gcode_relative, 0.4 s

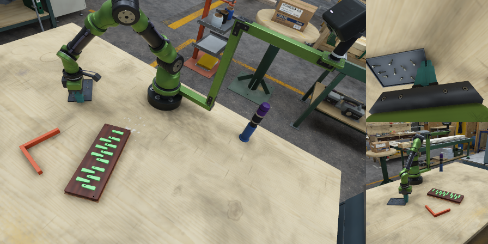R 272 -262 775, -1 -1 -100, 70 72 -1, 3. Camera 654 378 1460, -62 -24 -74, -53 83 18

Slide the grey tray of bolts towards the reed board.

G91 G1 X16.0 Y13.1 Z0.5 A0.0 B0.0 C0.0 S0.0
